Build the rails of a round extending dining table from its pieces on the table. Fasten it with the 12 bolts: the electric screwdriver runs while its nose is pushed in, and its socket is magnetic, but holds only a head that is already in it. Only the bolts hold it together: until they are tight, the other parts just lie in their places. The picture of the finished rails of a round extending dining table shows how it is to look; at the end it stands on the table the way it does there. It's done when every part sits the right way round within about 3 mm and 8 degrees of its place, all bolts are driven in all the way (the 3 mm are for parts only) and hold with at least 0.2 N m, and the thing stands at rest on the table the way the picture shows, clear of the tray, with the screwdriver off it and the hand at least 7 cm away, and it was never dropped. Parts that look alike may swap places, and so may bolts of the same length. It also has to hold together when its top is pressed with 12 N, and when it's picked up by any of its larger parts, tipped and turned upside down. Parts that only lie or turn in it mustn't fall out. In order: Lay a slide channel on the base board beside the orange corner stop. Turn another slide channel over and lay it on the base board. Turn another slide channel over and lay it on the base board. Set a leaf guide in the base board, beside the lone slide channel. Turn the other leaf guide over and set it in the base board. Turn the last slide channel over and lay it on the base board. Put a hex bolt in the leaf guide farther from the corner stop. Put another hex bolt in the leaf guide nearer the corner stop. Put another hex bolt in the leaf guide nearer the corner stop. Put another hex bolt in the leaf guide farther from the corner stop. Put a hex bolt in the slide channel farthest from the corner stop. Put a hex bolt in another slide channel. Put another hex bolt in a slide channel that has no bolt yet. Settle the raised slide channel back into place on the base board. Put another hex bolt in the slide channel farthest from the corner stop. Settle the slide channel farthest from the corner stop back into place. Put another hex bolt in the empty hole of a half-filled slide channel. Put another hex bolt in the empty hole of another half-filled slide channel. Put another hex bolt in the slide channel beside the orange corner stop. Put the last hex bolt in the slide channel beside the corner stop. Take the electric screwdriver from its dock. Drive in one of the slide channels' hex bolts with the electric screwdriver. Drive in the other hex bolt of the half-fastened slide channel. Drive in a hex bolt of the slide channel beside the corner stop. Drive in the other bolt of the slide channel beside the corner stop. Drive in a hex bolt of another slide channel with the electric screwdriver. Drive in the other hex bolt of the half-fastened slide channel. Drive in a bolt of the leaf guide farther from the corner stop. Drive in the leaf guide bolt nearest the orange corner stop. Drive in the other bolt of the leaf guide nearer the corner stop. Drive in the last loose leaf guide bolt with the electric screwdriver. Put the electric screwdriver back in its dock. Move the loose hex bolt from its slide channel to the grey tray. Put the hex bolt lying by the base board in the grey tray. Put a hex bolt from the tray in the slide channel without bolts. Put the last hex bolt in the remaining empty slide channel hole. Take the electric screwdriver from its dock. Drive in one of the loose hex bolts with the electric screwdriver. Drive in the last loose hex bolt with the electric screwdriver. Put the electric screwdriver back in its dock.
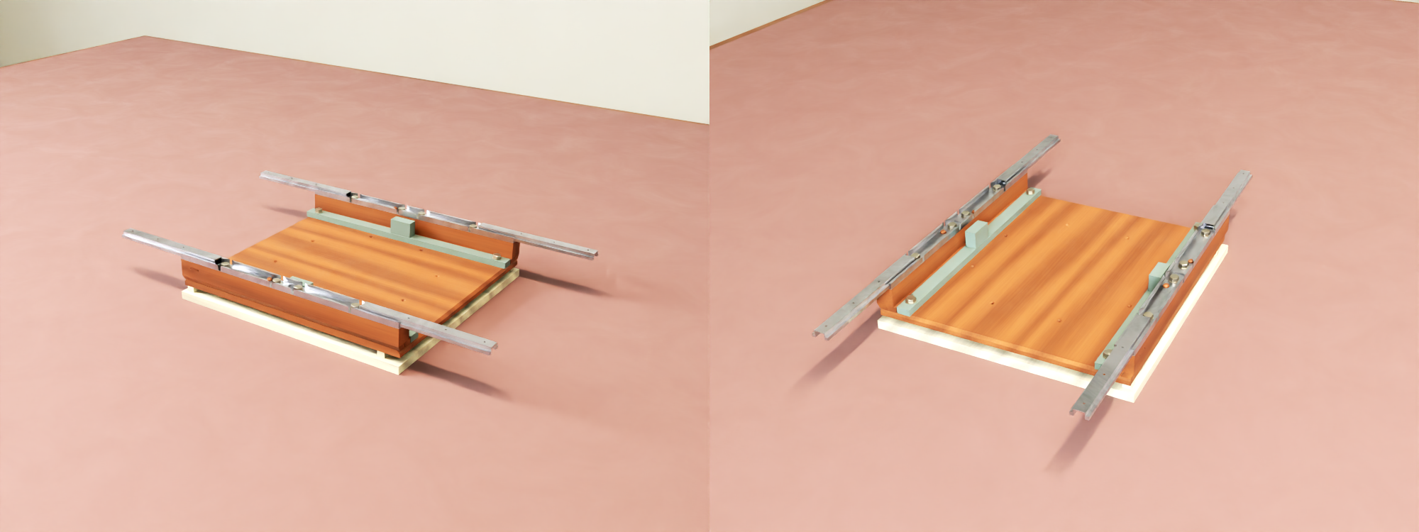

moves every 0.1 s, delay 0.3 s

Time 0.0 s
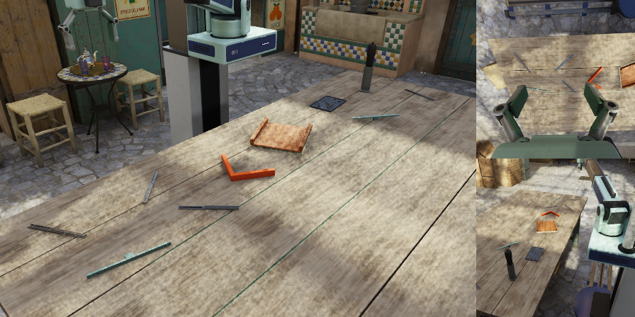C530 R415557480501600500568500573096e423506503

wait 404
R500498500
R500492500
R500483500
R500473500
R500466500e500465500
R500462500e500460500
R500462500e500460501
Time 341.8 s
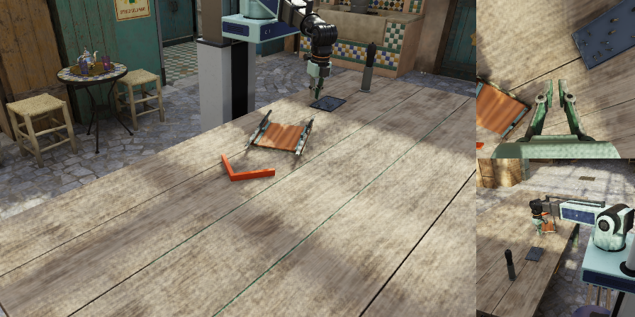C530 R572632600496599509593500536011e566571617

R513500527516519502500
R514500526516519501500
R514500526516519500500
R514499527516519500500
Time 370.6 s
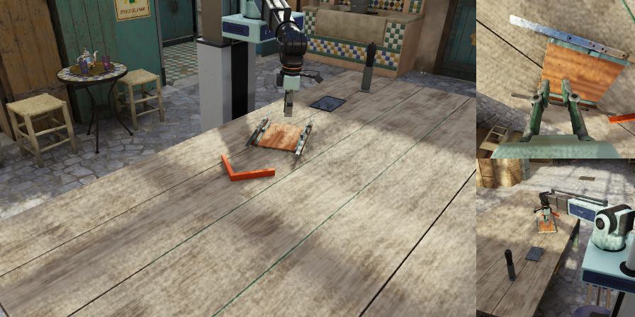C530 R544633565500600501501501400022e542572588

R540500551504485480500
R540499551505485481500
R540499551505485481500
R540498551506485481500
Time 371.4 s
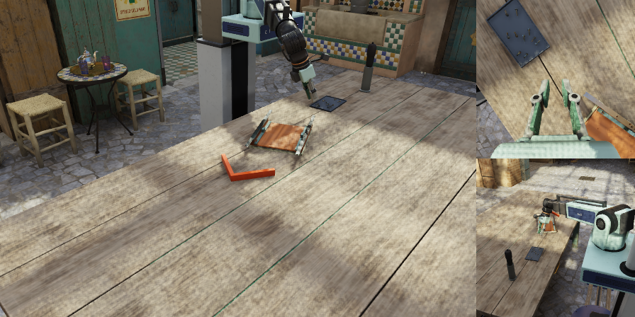C530 R571632599540590514534500406022e544575614

R539499551510485483500
R539500551511485483500
R538502550512486484500
R535510546511487486500
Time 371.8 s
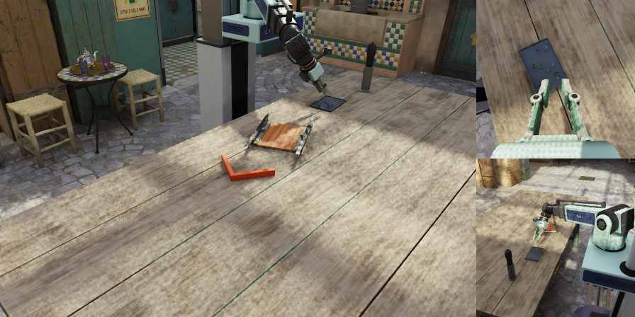C530 R584632616554579530549500413022e548580621

R530520539510488488500
R521529528507491492500
R513532516505495495500
R506528507
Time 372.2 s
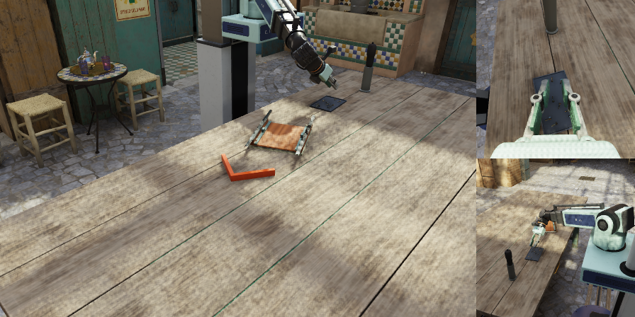C530 R596633632560564548562500422022e555587627

R502522502
hold
R500506500
hold
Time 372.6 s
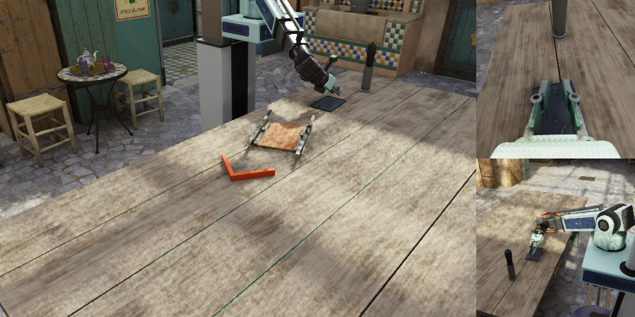C530 R601642637561557555567500425022e559599628

R500501500
hold
hold
hold
hold
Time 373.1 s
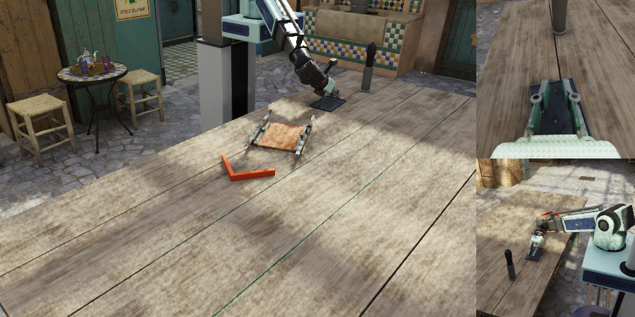C530 R601645637561558555567500426022e559602628

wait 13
R500500500500500500488
hold
hold
hold
R500501500
R500503500
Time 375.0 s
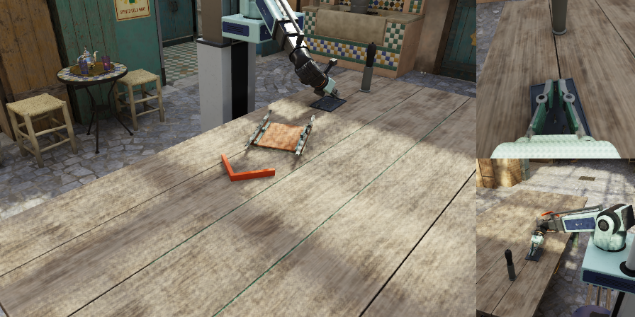C530 R601645637561558555567500426011e559602628

R500506501
R500507501
R500507501
R500506500
R500505500
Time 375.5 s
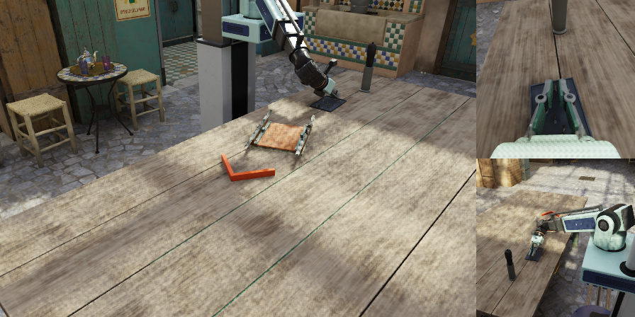C530 R601646638561558555567500426010e559602628

hold
R500502500
hold
hold
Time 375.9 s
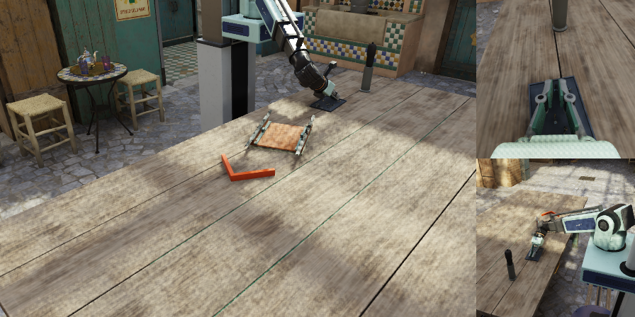C530 R601648638561557555567500426010e559604628

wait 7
R500501500500500500495
hold
hold
hold
hold
hold
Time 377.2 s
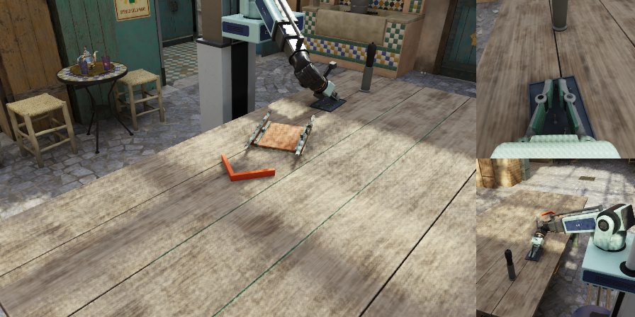C530 R601648638561557555567500426009e559605628

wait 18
R500496500
R500486499
R497472497499501502500
R492457491497504504500
R484454485494507507500
R477464477491511511500
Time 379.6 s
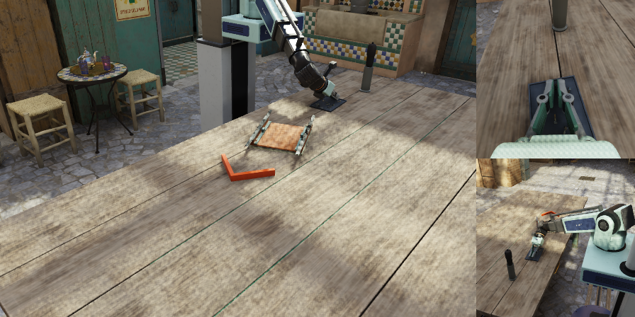C530 R601647638561557555567500426006e559604628

R471480472490513514500
R468492468489515516500
R467498467489515516500
R467501467490515517500
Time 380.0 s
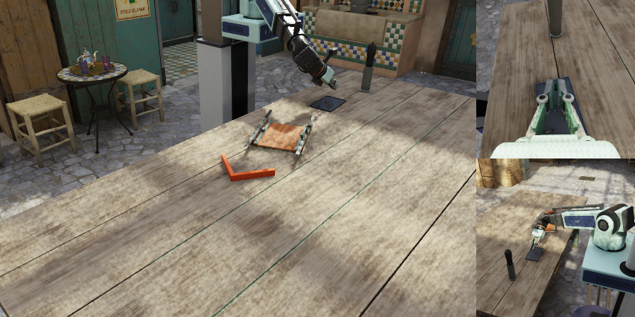C530 R597634633560564547562500421006e556589629

R466502467491515517500
R466502467491515518500
R465501467492515518500
R466501468493515519500
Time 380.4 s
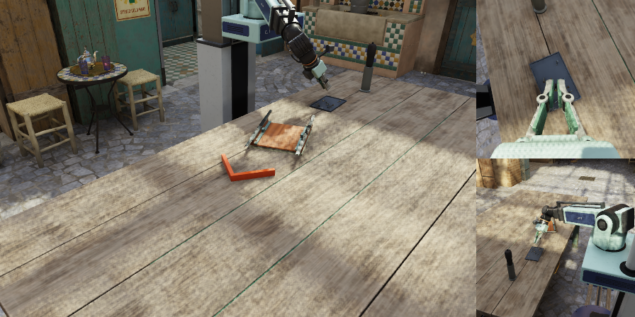C530 R586631623553579530548501412006e550580630

R466501467493515519500
R466501467494515520500
R466501467495515520500
R466501467496515520500
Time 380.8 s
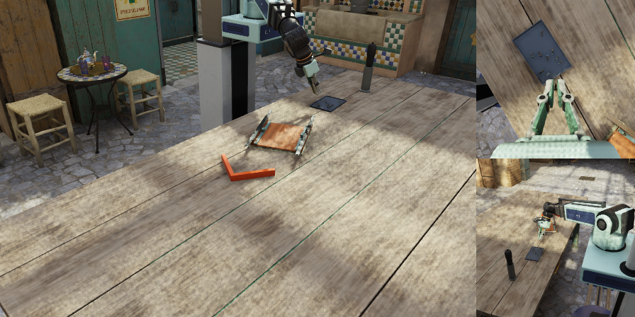C530 R575632612540591514532501405006e547575628

R466501468497515520500
R466501469498515520500
R466500469499515520500
R466500469499515520500
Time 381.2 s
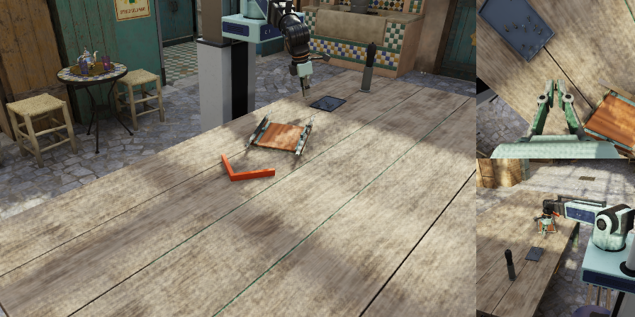C530 R562632600517598503513501401006e548572622

R465499469500515520500
R465499469501515520500
R466499469502515520500
R466499470503515520500
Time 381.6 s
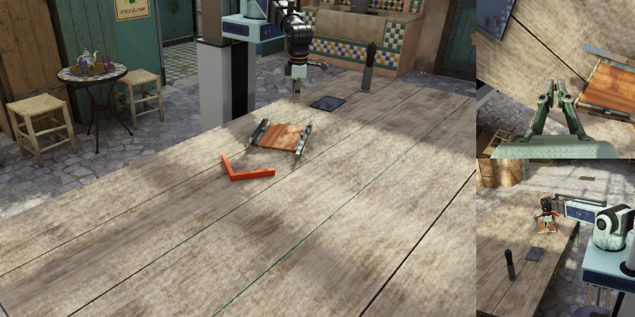C530 R552633591498600501498501400006e549571615

R467501471504514519500
R469504474504513517500
R475510478504511514500
R484519486502507509500
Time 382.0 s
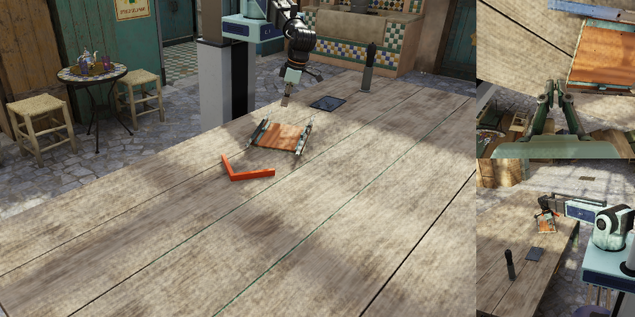C530 R541632581477597505481500402006e550573603

R493525493
R498525498
R500519500
R500511500
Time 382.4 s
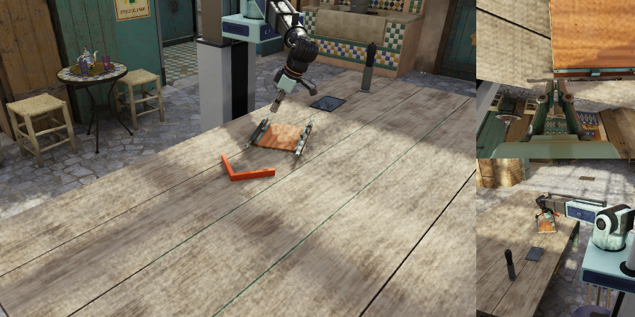C530 R532636573461591514468500405006e550580590

hold
hold
hold
hold
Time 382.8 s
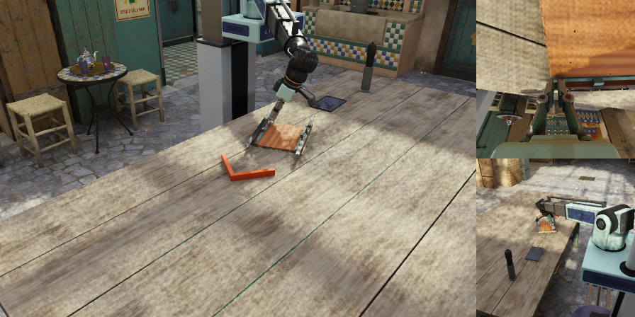C530 R531642573461591514467500405006e550585590

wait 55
R500501500
hold
R500502500
R500502500
hold
hold
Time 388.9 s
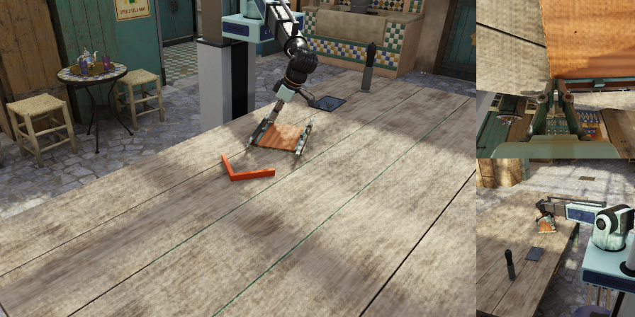C530 R531643573461591513468500405006e550585590

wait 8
R500501500
hold
R500503500
R500504500
hold
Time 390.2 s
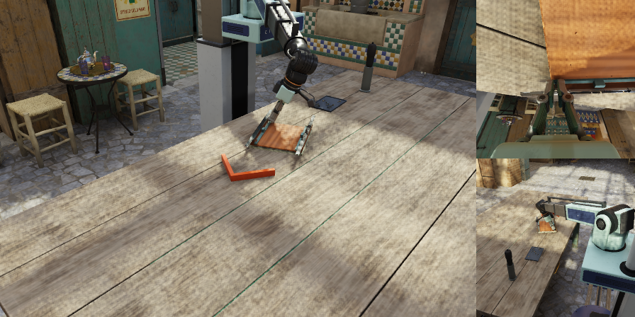C530 R531643573461591513468500405006e550585590

hold
hold
hold
hold
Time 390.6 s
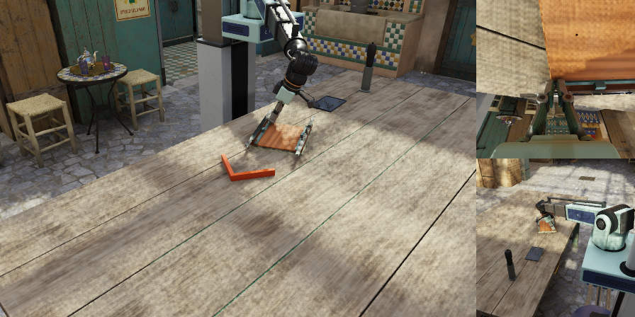C530 R531644573461591513468500405006e550586590

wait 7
R501501500
R501502500
R501502500500500500511
hold
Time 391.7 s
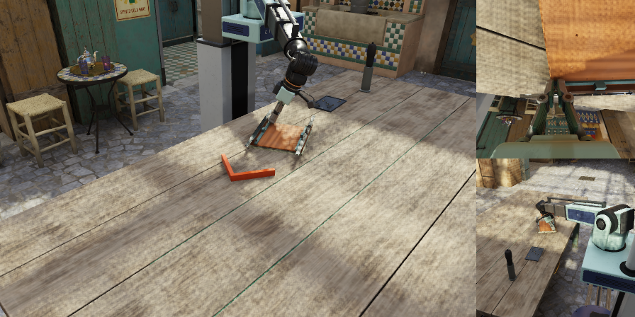C530 R531644573461591513468500405006e550586590

hold
hold
hold
hold
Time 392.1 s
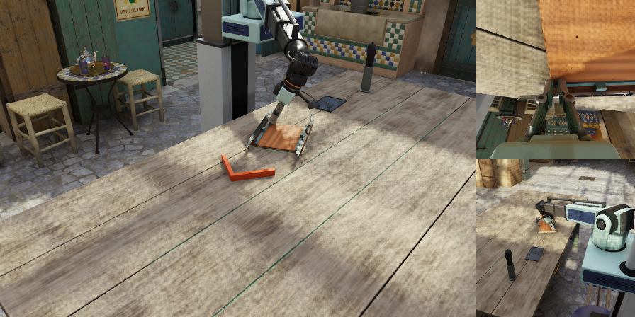C530 R532645573461591513468500405016e550587590

hold
hold
hold
hold
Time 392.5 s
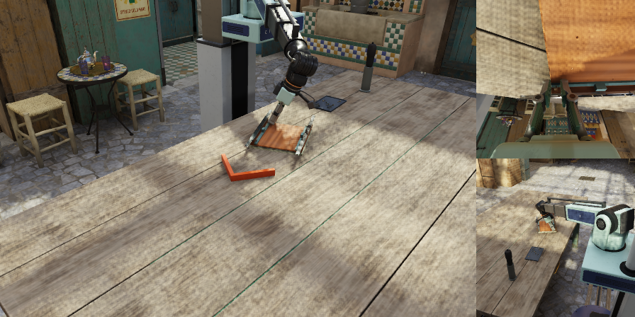C530 R532645573461591513468500405017e550587590

hold
hold
hold
hold
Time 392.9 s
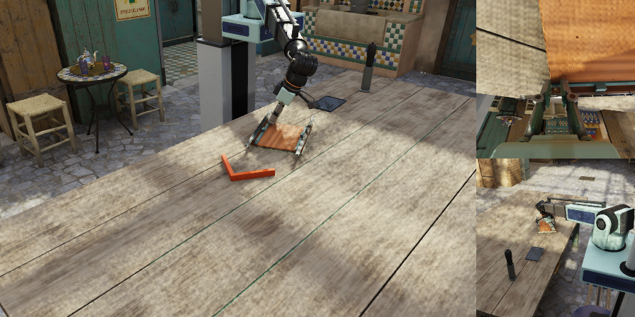C530 R532645573461591513468500405017e550587590

hold
hold
hold
hold
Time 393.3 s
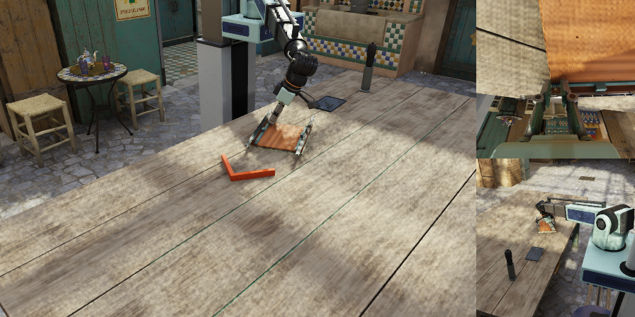C530 R532645573461591513468500405017e550587590

hold
hold
hold
hold
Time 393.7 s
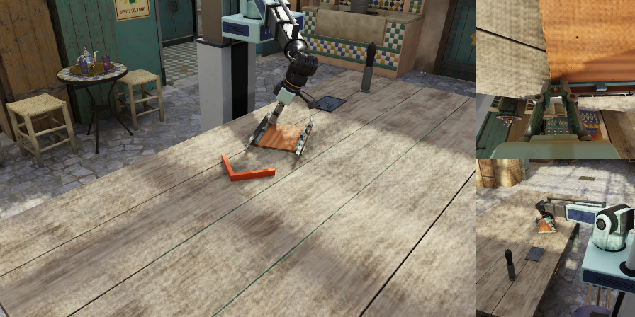C530 R532645573461591513468500405017e550587590

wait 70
R500492500
R500481500500500500505
R502470502500496499500
R505463504500491498500
R509470507499485496500
R512481508499480494500
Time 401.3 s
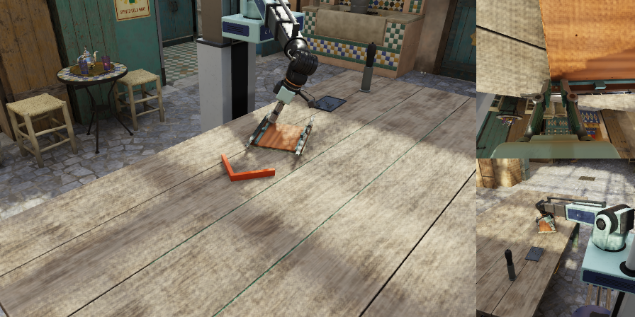C530 R532641573461591513468500405018e550583590

R513493509499478493500
R514499510500477493500
R515500510500477493500
R515501510500477493500
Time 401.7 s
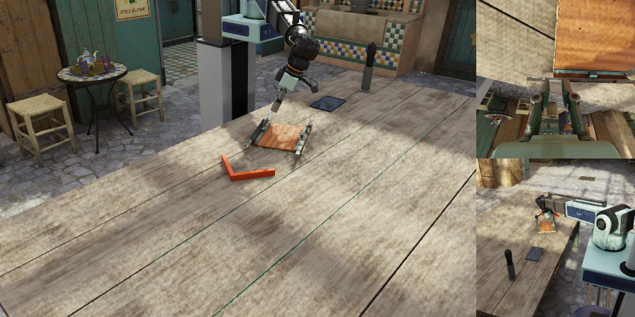C530 R534633575463593508481500402022e551576595

R515500510500477493500
R515500510501477493500
R514500511502476494500
R514501510502476494500
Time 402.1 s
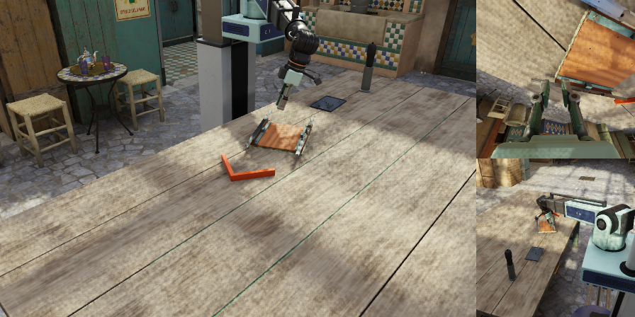C530 R539632578470595498507501400022e551574603

R514501510503477494500
R515501510503477493500
R515500511504477493500
R514500511504477494500
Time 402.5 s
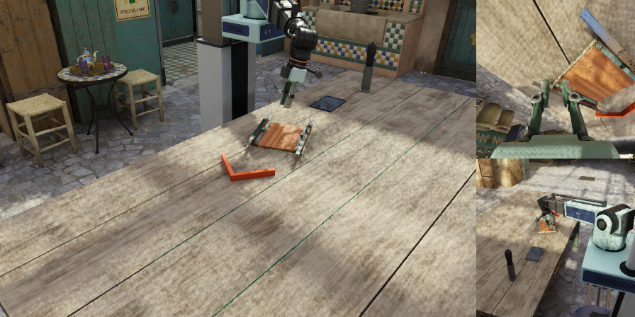C530 R544632582478597493534500406022e551573610

R514500511504477494500
R515500511505477495500
R515500511505477495500
R515500512506477495500
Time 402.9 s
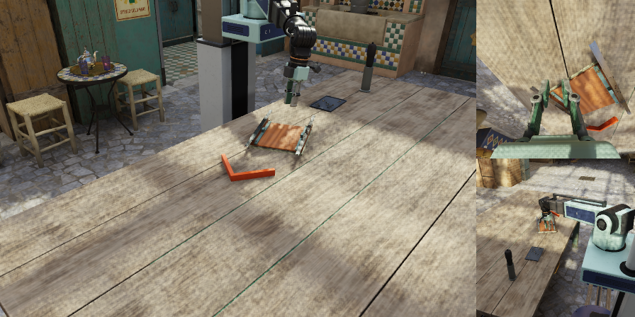C530 R548632585487599492557501418022e550572614

R515501512506477495500
R515501512506477496500
R514500511506477497500
R514500511506477497500
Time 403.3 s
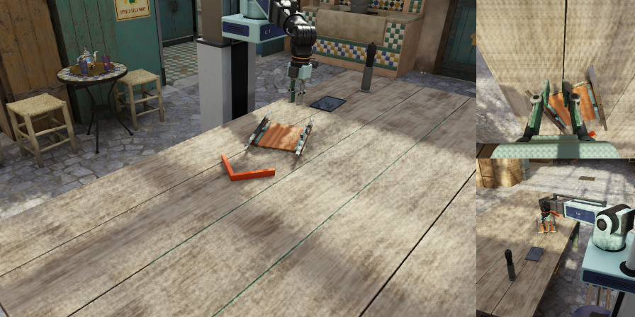C530 R553632589495600495577501436022e551571616

R513500511507477497500
R514500511507477497500
R514500511507477498500
R514500511507477499500
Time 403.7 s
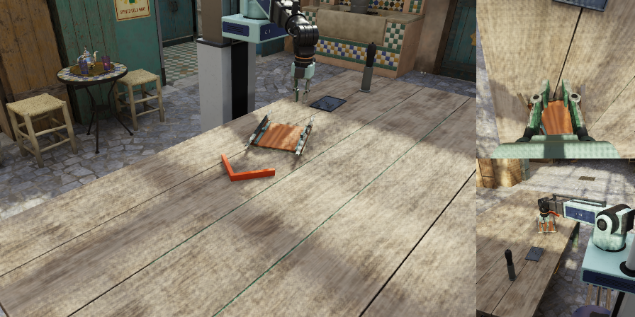C530 R558633593500600501591501458022e553571616

R514500512507477499500
R514500512507477499500
R514499512508477500500
R514499511508477501500
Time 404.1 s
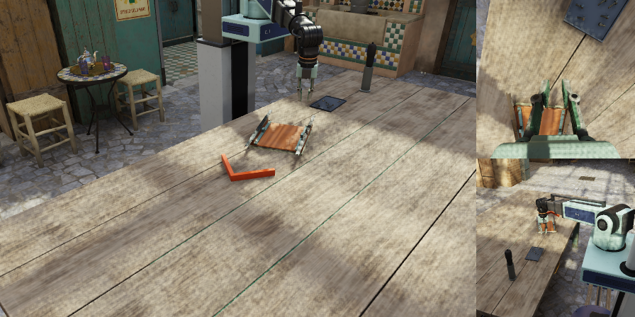C530 R562633596501600509599501484022e556572615

R514499511507477501500
R513500511507477501500
R513500511507477502500
R513500511507477502500
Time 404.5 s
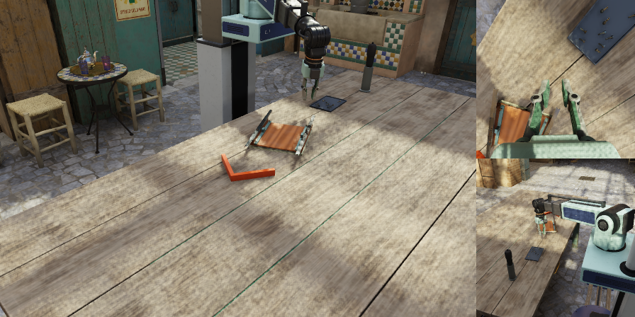C530 R567632600498599517599501510022e562572614

R513499511507477503500
R513499511506477503500
R513499511506477504500
R513500511506477504500
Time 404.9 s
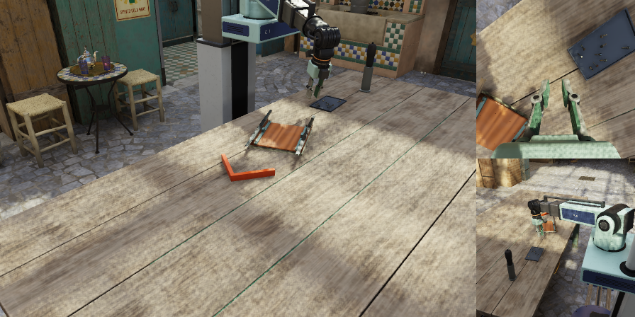C530 R572632604490597523592500539022e571573614

R513500511506477504500
R513500511506477505500
R514500511505477505500
R513500510505477505500
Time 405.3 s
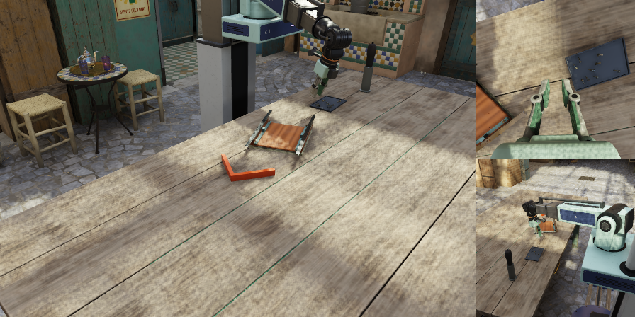C530 R576632607480595526580501559022e577574615

R513500510504477506500
R513500510504477506500
R513500510503477506500
R514499510503477506500
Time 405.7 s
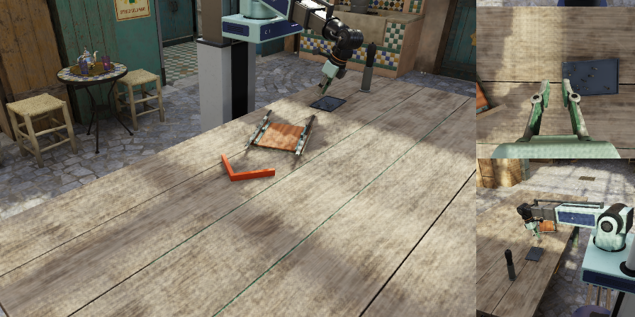C530 R580632611469592524562500578022e587575619

R514499509503477506500
R514499509502477507500
R514500509502477507500
R514500510501477507500
